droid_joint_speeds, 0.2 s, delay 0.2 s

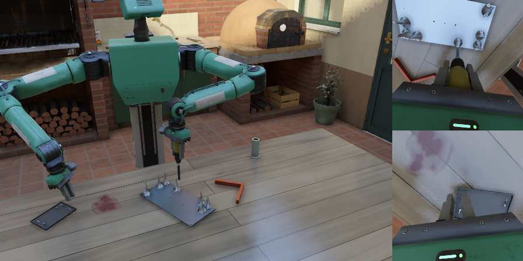R joints 72 68 -100 102 -94 55 151, 527 -383 828, 7 22 -97, 88 -48 -5, 17. L joints 86 30 -99 110 82 -79 22, 508 70 943, 1 -2 -100, -86 -52 0, 34. Torso joints 686. Base. Camera 1768 -149 1637, -88 21 -42, 24 97 -2

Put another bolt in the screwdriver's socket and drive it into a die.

[-0.10, 0.02, -0.06, -0.13, -0.19, 0.06, 0.08, 0.91, -0.01, 0.00, -0.01, -0.01, -0.01, 0.01, 0.00, 1.00, 0.000, 0.000, 0.000, 0.00]
